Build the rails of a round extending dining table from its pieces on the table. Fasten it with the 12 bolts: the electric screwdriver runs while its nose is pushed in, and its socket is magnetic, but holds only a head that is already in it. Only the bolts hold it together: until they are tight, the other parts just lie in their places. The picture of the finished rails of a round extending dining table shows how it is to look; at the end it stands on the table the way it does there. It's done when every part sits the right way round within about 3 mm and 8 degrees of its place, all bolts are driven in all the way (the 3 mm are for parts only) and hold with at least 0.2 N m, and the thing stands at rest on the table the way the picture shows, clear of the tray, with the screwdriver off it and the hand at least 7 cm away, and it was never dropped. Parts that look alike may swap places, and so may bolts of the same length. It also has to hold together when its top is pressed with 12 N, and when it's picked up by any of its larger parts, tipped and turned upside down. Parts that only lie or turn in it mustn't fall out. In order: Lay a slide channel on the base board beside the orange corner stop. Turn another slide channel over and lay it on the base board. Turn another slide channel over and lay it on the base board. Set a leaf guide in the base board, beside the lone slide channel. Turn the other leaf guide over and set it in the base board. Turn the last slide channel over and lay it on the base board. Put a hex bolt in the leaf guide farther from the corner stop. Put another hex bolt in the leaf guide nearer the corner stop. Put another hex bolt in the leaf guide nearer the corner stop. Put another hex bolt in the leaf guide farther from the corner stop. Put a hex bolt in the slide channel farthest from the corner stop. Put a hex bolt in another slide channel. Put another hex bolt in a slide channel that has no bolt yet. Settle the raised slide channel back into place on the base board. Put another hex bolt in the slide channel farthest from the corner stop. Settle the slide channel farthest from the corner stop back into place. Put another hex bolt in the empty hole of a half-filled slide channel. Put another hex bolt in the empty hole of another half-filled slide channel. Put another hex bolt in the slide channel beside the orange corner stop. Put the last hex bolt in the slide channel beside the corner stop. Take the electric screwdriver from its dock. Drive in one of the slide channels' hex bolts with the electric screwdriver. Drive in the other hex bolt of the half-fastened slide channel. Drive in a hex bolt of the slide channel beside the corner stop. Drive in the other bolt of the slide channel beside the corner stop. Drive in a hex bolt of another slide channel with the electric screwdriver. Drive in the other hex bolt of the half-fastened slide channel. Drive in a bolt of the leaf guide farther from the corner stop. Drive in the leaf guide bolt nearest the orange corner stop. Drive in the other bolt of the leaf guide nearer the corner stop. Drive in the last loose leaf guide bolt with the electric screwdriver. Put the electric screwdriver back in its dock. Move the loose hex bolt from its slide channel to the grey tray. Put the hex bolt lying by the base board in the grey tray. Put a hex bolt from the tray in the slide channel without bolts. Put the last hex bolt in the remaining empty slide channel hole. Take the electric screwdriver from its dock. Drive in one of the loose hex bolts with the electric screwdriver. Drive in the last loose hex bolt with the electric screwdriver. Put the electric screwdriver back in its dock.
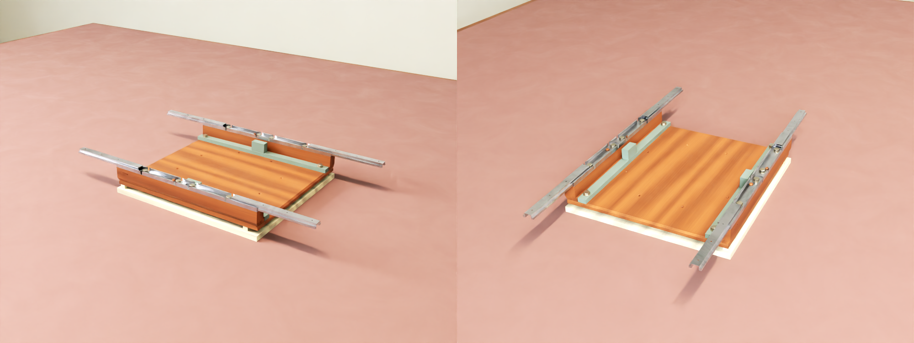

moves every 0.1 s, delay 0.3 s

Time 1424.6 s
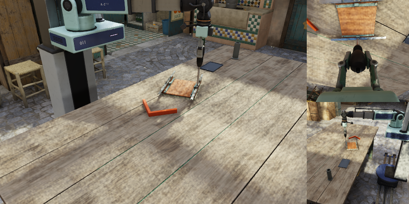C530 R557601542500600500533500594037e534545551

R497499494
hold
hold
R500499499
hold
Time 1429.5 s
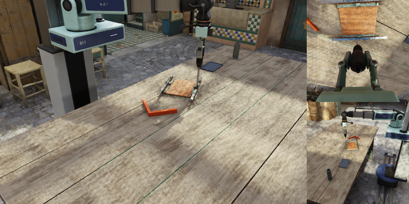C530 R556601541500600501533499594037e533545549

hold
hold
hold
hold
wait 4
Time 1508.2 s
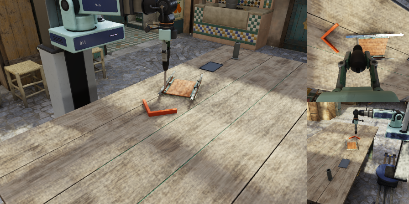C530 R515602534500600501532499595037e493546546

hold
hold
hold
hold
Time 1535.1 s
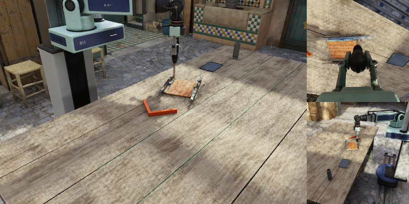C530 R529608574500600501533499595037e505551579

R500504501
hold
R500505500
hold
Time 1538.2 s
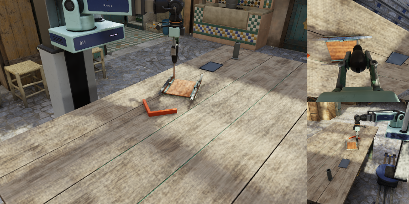C530 R528608572502600507532493594037e504551575

R491508475519500494500
R492509477517500494500
R493509480515500495500
R495507486511500496500
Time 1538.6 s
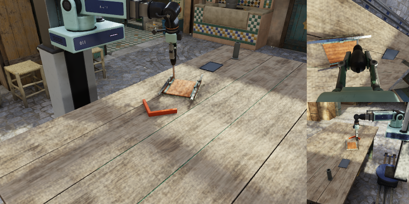C530 R525609563510596528531471591037e498553560

R497504491507500498500
R499500496
R500495499
R501486502498500501500
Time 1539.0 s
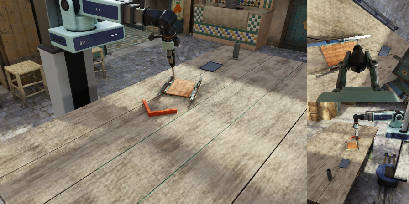C530 R523611557515589544529454584037e493559545

R505479504495500501500
R521479506490500503500
R539483506485500505500
R555488505482500506500
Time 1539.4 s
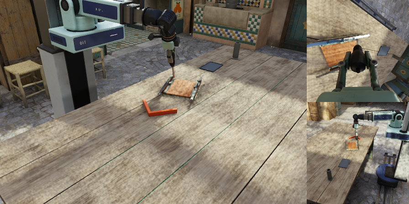C530 R523608557514589543529455584037e494556545

R562490504481500507500
R560491504481500506500
R555492504483500505500
R547493504485500504500
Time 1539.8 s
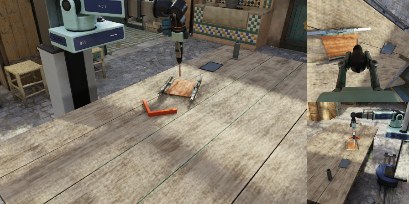C530 R535604559509596528531471590037e505551551

R539494504488500504500
R529495503491500503500
R520497502493500502500
R511498501
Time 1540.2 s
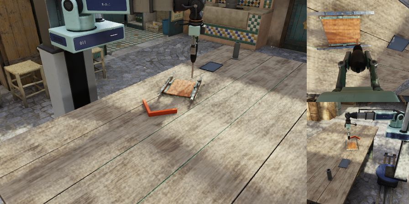C530 R554602560502600507532492594037e530546562

hold
hold
hold
hold
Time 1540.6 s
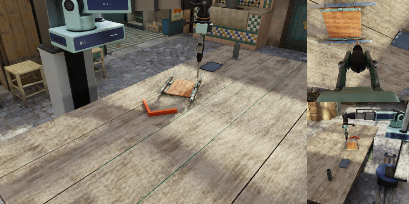C530 R560601560500600501532499595037e536545566

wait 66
R501500503
R503500508
R503503510
R502507508
R501509504
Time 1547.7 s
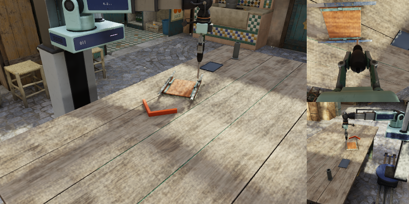C530 R560601561500600501532499595037e536545566

R500510501
R500507500
hold
hold
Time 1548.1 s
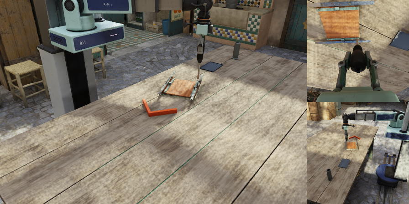C530 R561604563500600501532499595037e537547568

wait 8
R500500500
R500501500
hold
R500501500
R500501500
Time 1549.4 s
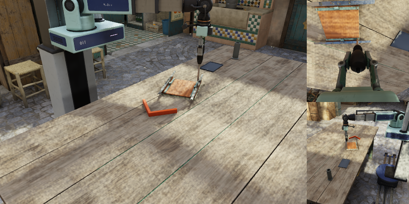C530 R561605563500600501532499595037e537549568

hold
hold
hold
hold
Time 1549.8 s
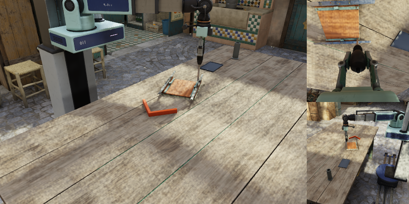C530 R561606563500600501532499595037e537549568

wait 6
R500501500
R500503501
hold
R500504501
hold
R500504500
hold
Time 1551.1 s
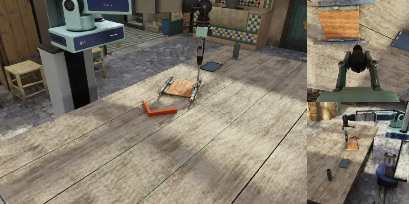C530 R561606563500600501532499595037e537549568

R500503500
R500504500
hold
hold
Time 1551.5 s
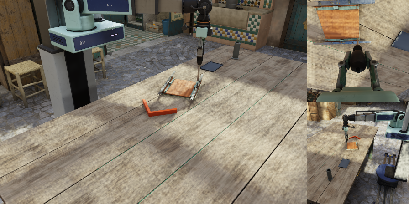C530 R561607563500600501532499595037e537550568

R500504500
hold
hold
R500504500
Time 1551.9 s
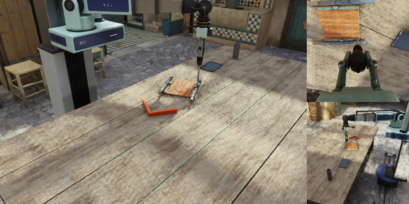C530 R561607563500600501532499595037e537550568

R500505500
hold
hold
hold
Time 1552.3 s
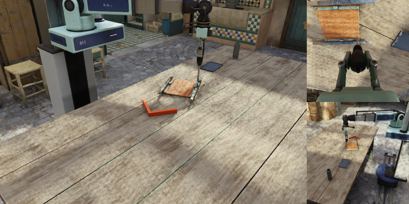C530 R561607563500600501532499595037e537550568

R500504500
R501505500
hold
hold
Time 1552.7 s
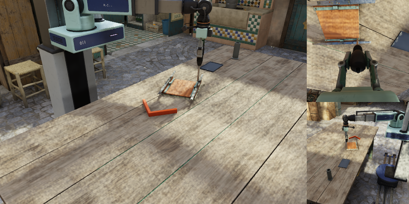C530 R561607563501600501532499595037e537551568

hold
hold
hold
R500504500
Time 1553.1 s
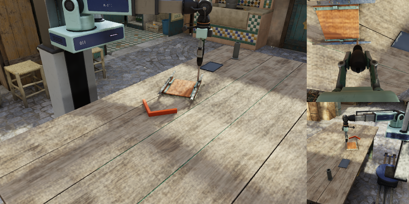C530 R561608563500600502532498595037e537551568

hold
hold
hold
hold
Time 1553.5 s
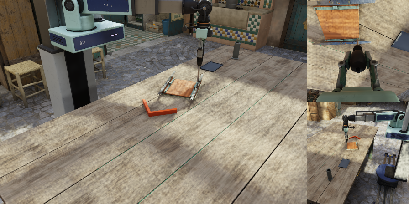C530 R561608563500600501532499595037e537551568

hold
R500505500
hold
hold
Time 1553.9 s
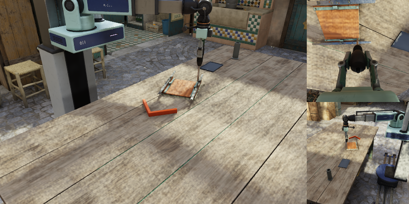C530 R561608563500600501532499595037e537551568

hold
hold
R500505500
R500505500
